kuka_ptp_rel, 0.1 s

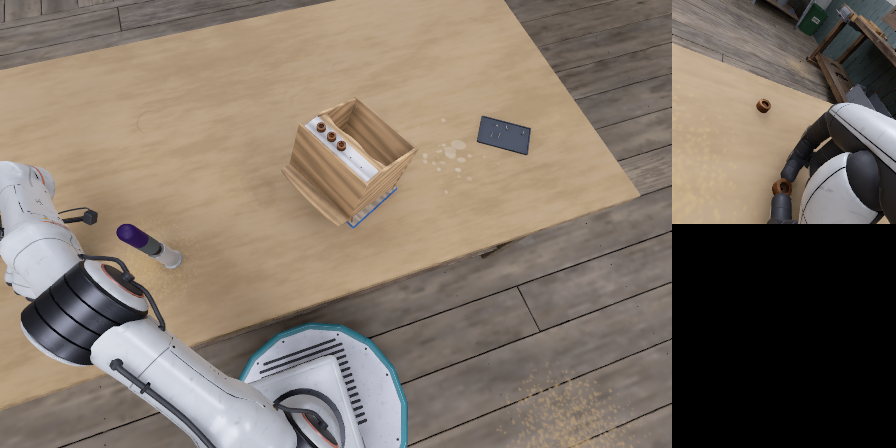R joints -32 56 62 -114 -102 83, 521 420 -3, -3 2 -100, -86 51 4, 6, tips 25 47 154, 26 84 156, 9 64 89, -14 61 80, -31 59 72. Torso joints 415. Base. Camera 196 -93 838, 32 -13 -94, -32 -95 3

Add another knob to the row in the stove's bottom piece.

PTP_REL {A1 -0.03, A2 -0.57, A3 -0.06, A4 0.29, A5 -0.67, A6 0.68}
GRIP(0.0)
